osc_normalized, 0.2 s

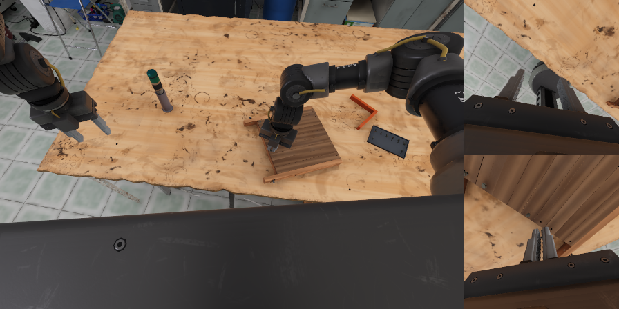R 446 -173 71, -3 2 -100, -50 -87 -1, 6. L 419 351 268, 0 0 -100, 26 -96 0, 60. Base. Camera 112 -3 724, 44 -3 -90, -6 -100 0

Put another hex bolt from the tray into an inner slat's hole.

[0.000, 0.008, -0.009, -0.003, 0.011, -0.001, 1.00, 0.000, 0.000, 0.000, 0.000, 0.000, 0.000, -0.09, 0.000, 0.000, 0.000]
